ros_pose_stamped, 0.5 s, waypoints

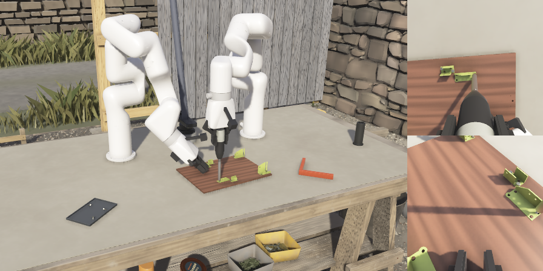R 361 -86 36, 36 61 -70, 86 -51 0, 16. L 463 -63 188, 0 0 -100, 0 -100 0, 34. Camera 1772 -748 765, -84 40 -36, 43 91 1
right_pose: {position: {x: 0.3607, y: -0.0858, z: 0.0358}, orientation: {x: -0.802, y: -0.457, z: -0.333, w: 0.192}}
right_gripper: {position: 0.0158}
left_pose: {position: {x: 0.4633, y: -0.0625, z: 0.1878}, orientation: {x: -1.000, y: 0.000, z: -0.001, w: 0.000}}
left_gripper: {position: 0.0343}

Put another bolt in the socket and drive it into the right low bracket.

right_pose: {position: {x: 0.3599, y: -0.0868, z: 0.0329}, orientation: {x: -0.803, y: -0.457, z: -0.331, w: 0.192}}
right_gripper: {position: 0.0160}
left_pose: {position: {x: 0.4650, y: -0.0632, z: 0.1874}, orientation: {x: -1.000, y: 0.000, z: -0.002, w: 0.000}}
left_gripper: {position: 0.0199}
